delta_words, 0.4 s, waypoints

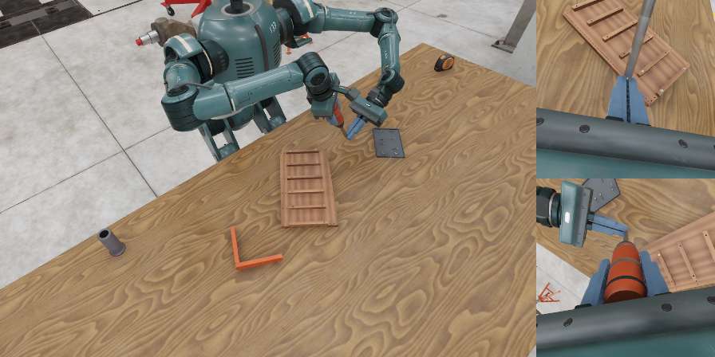R 148 597 728, 37 88 29, -27 40 -88, 36. L 211 730 780, -64 58 -50, -62 0 78, 1. Base. Camera 851, -5 76 64, 100 7 0

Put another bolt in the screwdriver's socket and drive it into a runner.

R up 1 tipnear 1 ccw 3 tipright 1 close 36 L right 0 tipright 1 close 1 B500500500
